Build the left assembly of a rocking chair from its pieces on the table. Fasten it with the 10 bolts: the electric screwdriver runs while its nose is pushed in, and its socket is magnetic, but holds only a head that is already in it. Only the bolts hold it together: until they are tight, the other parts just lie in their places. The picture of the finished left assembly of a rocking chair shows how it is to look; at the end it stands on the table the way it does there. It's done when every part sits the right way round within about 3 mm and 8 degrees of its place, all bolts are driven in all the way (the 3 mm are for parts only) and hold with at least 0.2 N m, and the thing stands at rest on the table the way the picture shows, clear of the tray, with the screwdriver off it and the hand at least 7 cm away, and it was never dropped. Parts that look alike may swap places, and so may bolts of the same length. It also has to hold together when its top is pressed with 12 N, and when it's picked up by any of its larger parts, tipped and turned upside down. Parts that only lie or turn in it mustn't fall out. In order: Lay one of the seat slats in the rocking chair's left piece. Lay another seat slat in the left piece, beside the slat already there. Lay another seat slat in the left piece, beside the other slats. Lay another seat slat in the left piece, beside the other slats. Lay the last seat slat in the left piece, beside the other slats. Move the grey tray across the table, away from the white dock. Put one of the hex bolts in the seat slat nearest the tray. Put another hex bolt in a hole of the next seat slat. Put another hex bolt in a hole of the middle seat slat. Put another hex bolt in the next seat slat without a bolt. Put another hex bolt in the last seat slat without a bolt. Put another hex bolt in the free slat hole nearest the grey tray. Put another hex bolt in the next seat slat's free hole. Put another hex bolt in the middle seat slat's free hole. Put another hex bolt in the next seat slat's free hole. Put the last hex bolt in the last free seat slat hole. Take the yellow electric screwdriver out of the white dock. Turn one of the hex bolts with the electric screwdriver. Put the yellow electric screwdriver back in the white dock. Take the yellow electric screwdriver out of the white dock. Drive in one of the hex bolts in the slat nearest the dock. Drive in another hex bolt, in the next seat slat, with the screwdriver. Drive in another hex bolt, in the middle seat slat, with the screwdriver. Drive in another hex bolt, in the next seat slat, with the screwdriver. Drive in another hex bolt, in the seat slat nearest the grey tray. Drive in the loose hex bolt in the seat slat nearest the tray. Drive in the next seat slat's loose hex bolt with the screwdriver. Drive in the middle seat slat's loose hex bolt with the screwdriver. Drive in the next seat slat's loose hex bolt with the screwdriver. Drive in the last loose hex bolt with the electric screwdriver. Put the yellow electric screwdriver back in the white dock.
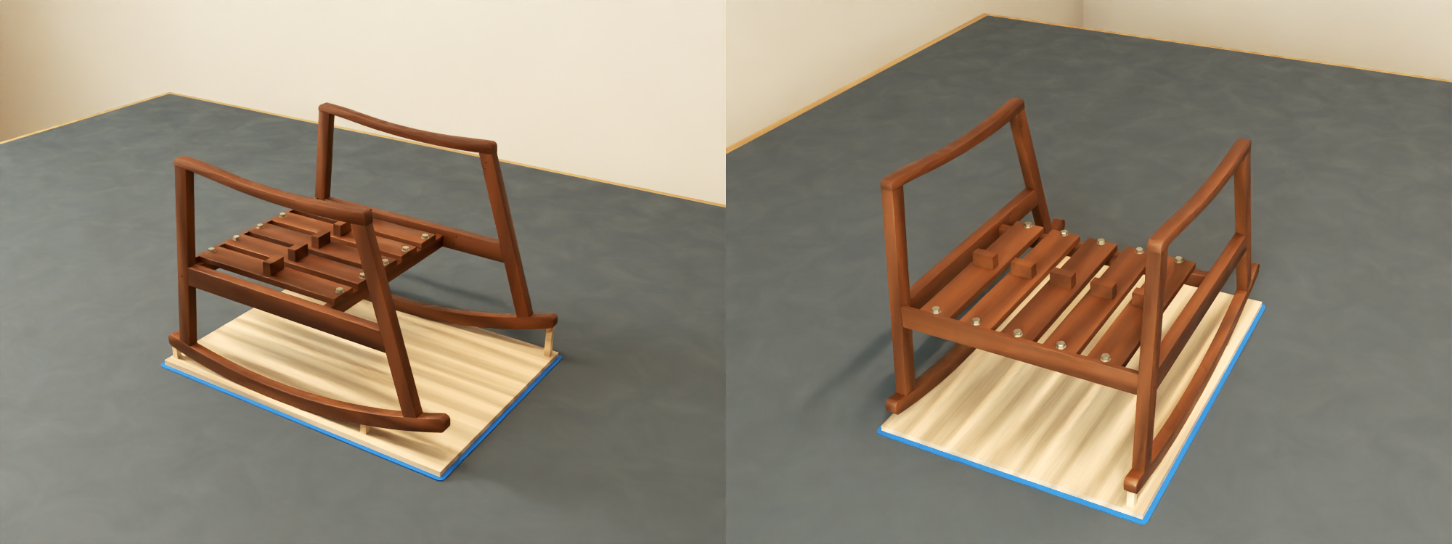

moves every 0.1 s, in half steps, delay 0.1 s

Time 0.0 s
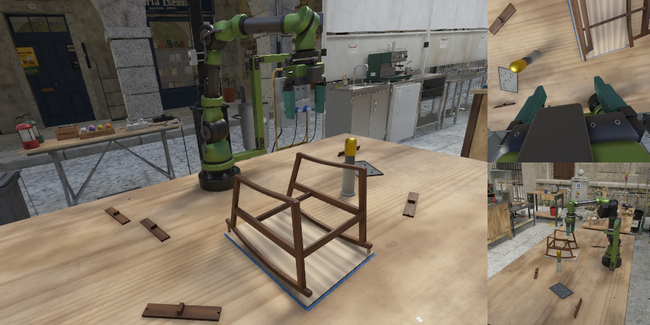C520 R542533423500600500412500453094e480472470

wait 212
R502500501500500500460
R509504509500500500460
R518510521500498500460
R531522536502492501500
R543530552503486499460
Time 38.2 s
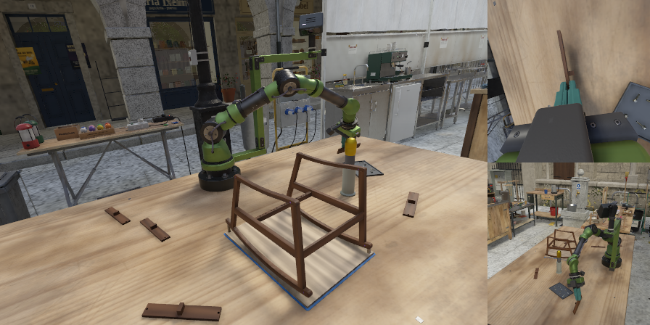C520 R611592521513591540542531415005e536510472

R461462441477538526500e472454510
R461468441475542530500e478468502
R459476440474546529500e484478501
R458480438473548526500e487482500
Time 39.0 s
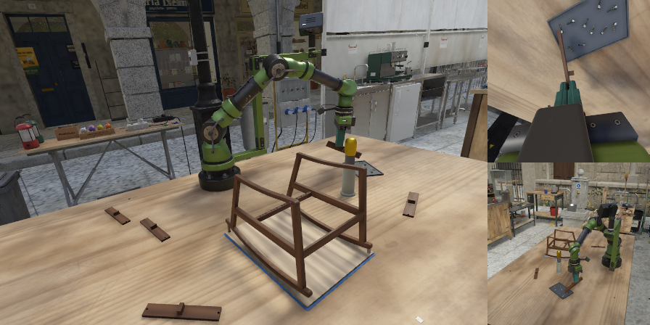C520 R592582495489599502471498404005e528499473

R457498444470548523500
R454504445468546522500e505506494
R452506448468544519500
R452508446466546518500e504506500
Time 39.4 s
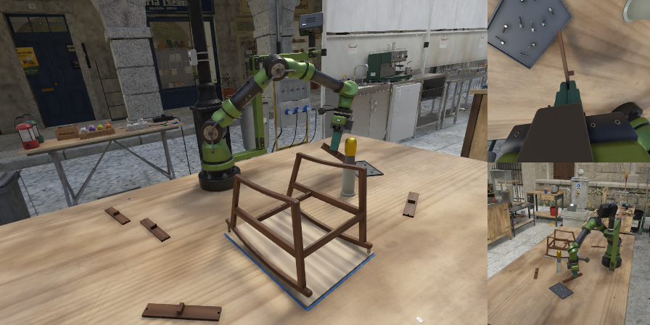C520 R583582483472595486442472423005e529499472

R452510450464544517500e509512496
R453514451462544516500
R453516455461542518500e515520497
R452518457459540517500
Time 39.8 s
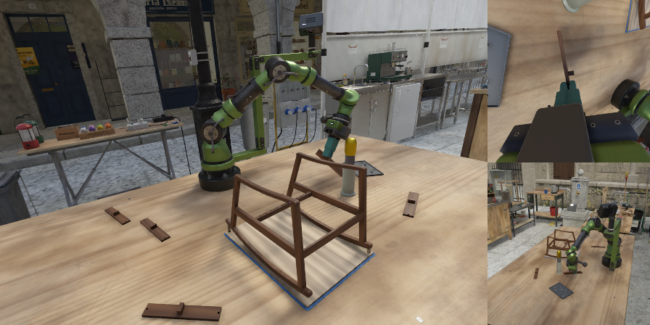C520 R572585473453584473427446457005e531502472

R454526458460538516500e519526498
R455532461461534514500
R463534467469526511500e518532487
R478536482481516506500
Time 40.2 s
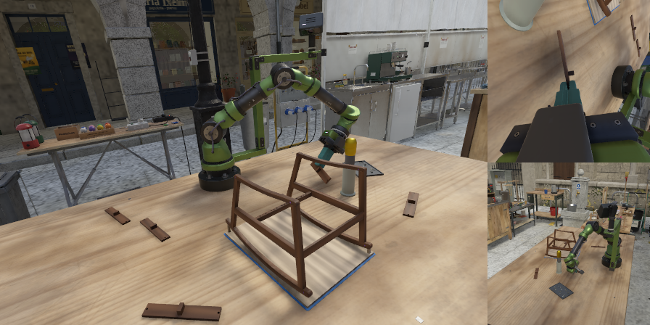C520 R563592464437570466427432493005e535508471

R489532490490508502500
R496524498
R500516500
R502510501
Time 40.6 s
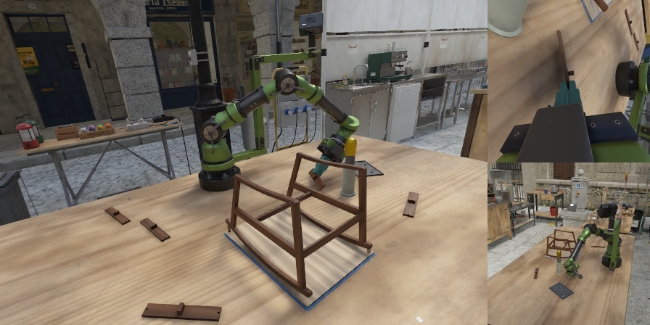C520 R561597463435568465428431499005e537512470

R502506501
R500504500
R498504499
R498504499
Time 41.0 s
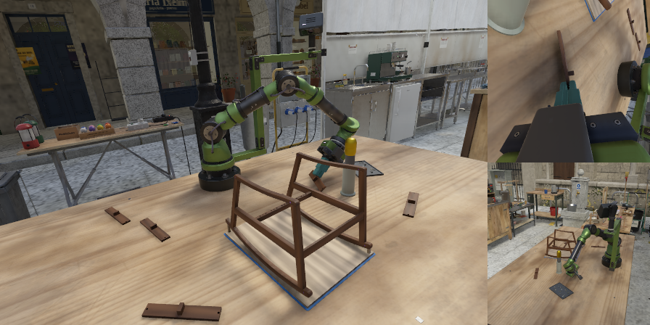C520 R561598463436568465428431499005e537512470

hold
hold
R500500500499500502500
hold
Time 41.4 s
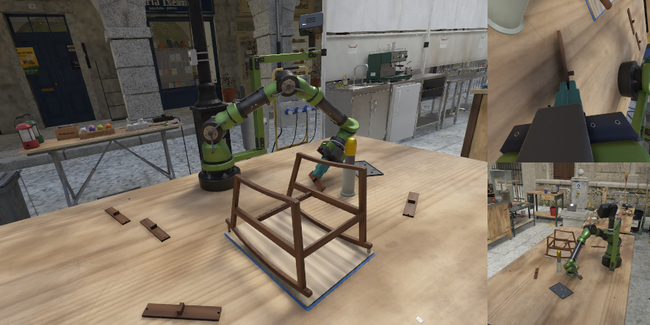C520 R561599463435568465428431499005e538513470

hold
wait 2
R500502500500500500515
R500500500500500500505
hold
